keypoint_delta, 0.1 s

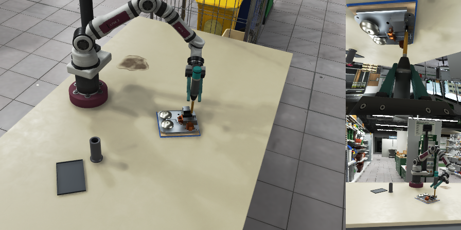R 150 928 1222, -2 58 -82, 100 0 -2, 33. Camera 1820, 4 64 77, 100 -7 0

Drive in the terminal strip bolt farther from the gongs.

R500504500533498498467498499
